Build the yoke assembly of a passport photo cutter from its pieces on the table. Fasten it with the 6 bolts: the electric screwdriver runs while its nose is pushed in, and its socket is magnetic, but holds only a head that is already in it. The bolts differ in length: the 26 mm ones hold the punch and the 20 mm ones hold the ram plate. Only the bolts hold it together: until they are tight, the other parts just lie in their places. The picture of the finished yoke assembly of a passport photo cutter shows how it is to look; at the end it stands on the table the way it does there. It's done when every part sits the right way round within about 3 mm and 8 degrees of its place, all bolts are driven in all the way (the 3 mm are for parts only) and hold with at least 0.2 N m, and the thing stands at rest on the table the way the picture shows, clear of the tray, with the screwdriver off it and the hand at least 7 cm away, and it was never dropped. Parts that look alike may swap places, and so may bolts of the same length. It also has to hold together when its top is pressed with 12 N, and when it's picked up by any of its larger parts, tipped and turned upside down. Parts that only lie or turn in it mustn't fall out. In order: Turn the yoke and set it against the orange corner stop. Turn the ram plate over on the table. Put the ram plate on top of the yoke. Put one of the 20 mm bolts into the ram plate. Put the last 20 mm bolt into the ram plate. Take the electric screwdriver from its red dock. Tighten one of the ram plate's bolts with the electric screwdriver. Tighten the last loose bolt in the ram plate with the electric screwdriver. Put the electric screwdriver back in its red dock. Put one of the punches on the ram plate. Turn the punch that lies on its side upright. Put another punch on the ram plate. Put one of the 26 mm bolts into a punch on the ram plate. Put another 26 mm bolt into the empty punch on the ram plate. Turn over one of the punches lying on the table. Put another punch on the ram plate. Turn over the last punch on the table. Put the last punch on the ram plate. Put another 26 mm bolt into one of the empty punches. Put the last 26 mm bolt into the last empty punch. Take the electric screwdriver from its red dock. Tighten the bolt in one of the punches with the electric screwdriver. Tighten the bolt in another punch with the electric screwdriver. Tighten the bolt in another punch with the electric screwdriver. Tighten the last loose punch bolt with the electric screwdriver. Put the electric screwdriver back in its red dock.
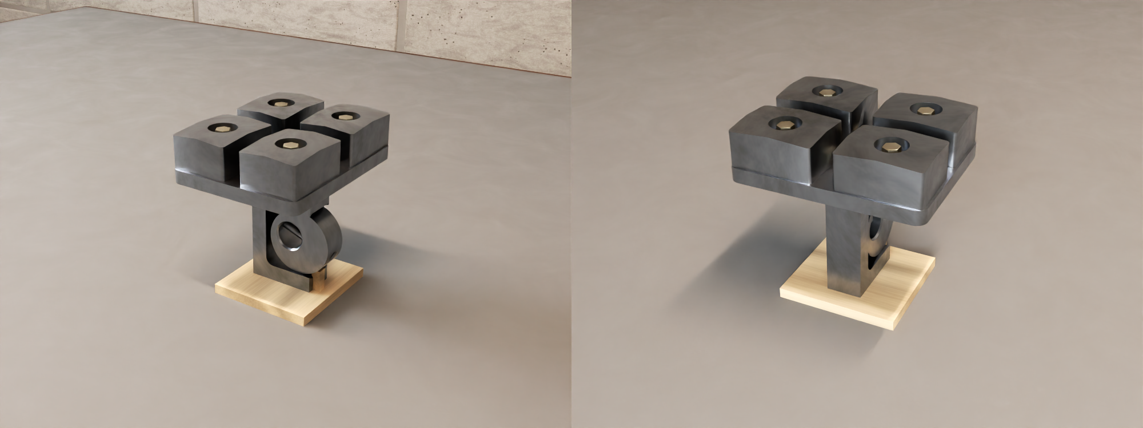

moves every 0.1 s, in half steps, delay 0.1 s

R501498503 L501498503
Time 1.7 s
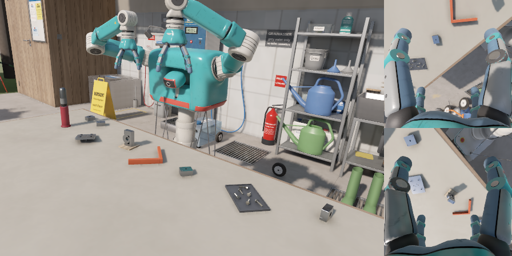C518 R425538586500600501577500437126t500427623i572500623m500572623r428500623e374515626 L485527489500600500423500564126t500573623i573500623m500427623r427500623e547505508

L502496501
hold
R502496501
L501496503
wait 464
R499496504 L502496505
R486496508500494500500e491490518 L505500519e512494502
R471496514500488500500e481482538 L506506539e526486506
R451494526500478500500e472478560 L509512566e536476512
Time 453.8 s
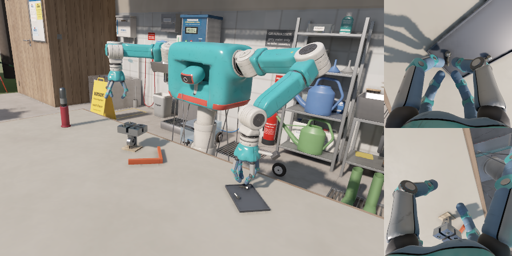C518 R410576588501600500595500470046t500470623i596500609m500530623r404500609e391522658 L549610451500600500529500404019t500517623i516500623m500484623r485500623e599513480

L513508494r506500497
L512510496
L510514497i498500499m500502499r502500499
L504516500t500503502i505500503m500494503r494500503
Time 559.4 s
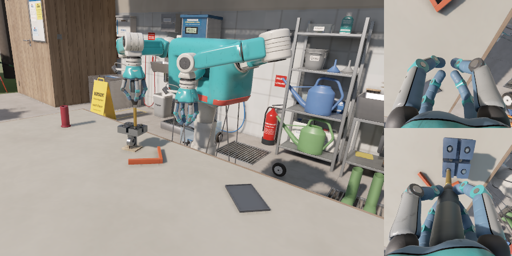C518 R445562519501600500590499543024t500482622i519500622m500519622r481500623e424516588 L498575492500600500462500593017t500515623i515500623m500485623r485500623e565503471

R502504501
R502508501
R502508501
R502508501
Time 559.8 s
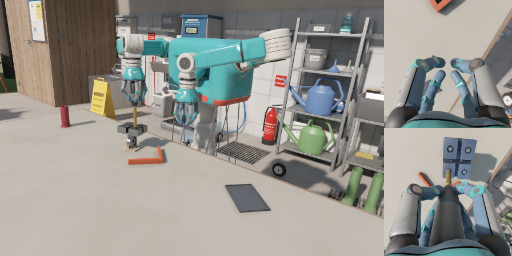C518 R445563519501600500590499543024t500482622i519500622m500519622r481500623e424517588 L498576492500600500462500593017t500515623i515500623m500485623r485500623e565504471

R502510501
R502506501
R504508501
R504510501
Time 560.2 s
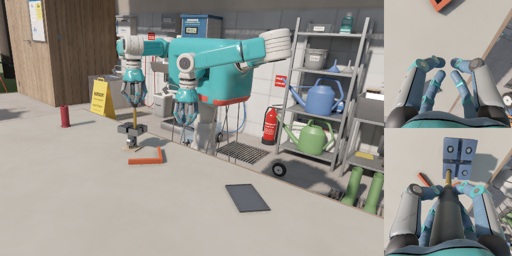C518 R445564519501600500590499543024t500482622i519500622m500519622r482500623e424518588 L498576492500600500462500593017t500515623i515500623m500485623r485500623e565504471

R502512501
R502512501
R501514503
R499516502
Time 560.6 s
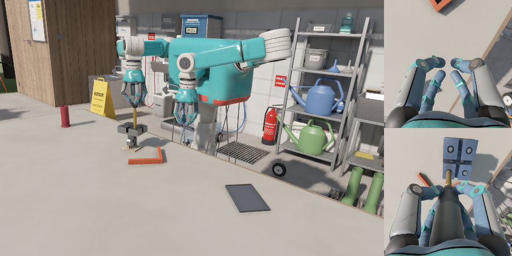C518 R445565519500600500590500543024t500482622i519500622m500519622r482500623e424518588 L498575492500600500462500593017t500515623i515500623m500485623r485500623e565504471

R499516502
R499518502
hold
R502518501
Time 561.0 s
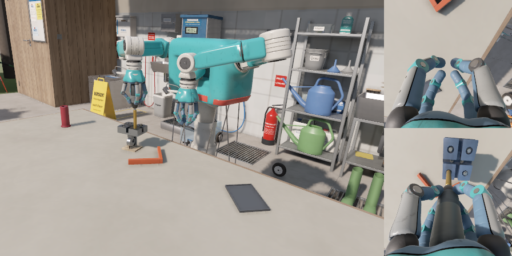C518 R445565519500600500590500543024t500482622i519500622m500519622r482500623e424518588 L498575492500600500462500593017t500515623i515500623m500485623r485500623e565504471

R502518501
hold
hold
R499518502
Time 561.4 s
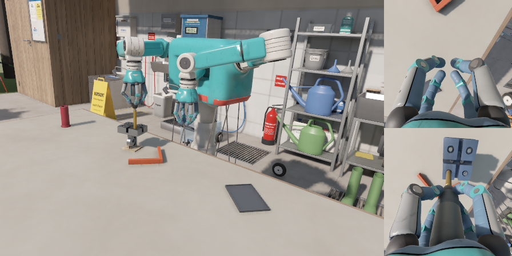C518 R445565519500600500590500543024t500482622i519500622m500519622r482500623e424518588 L498575492500600500462500593017t500515623i515500623m500485623r485500623e565504471

hold
hold
R500518500
hold
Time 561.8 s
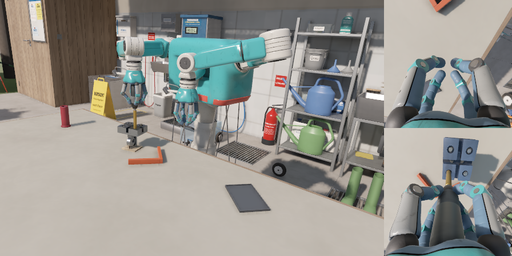C518 R445566519500600500590500543024t500482622i519500622m500519622r482500623e424519588 L498575492500600500462500593017t500515623i515500623m500485623r485500623e565504471

hold
R499518502
hold
hold
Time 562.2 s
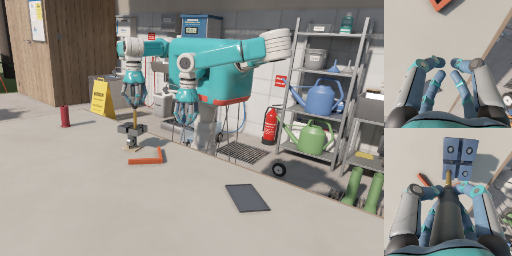C518 R445566519500600500590500543024t500482622i519500622m500519622r482500623e424519588 L498575492500600500462500593017t500515623i515500623m500485623r485500623e565504471

R500518500
R500518500
hold
R499518502
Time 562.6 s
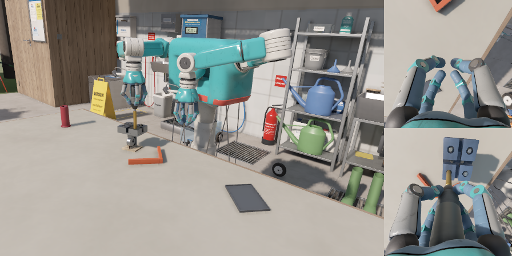C518 R445566519500600500590500543024t500482622i519500622m500519622r482500623e424519588 L498575492500600500462500593017t500515623i515500623m500485623r485500623e565504471

R499518502
R499518502
hold
hold
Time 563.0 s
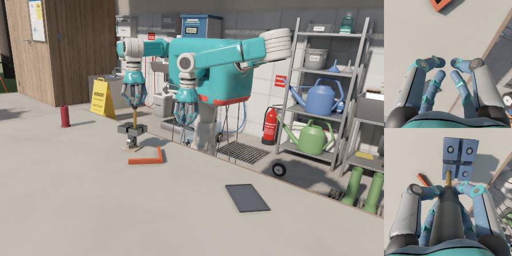C518 R445566519500600500590500544024t500482622i519500622m500519622r482500623e424519588 L498575492500600500462500593017t500515623i515500623m500485623r485500623e565504471

hold
hold
hold
hold
R502510501
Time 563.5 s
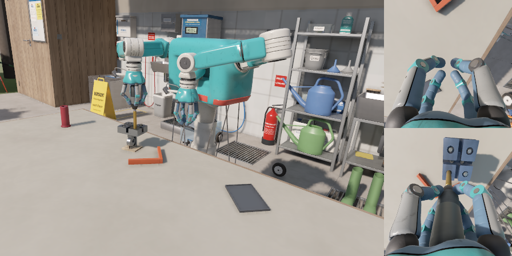C518 R445566519501600500590500543024t500482622i519500622m500519622r482500623e424519588 L498575492500600500462500593017t500515623i515500623m500485623r485500623e565504471

R502494501
R503476503
R504460506
R511456521
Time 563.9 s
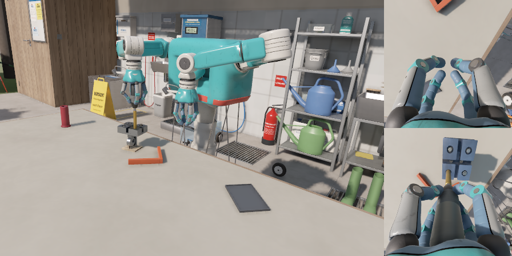C518 R445564519501600501590499543024t500482622i519500622m500519622r481500623e424518588 L497576492500600500462500593017t500515623i515500623m500485623r485500623e565504471

R522472543
R523492552
R518498541
R513498527e484500513
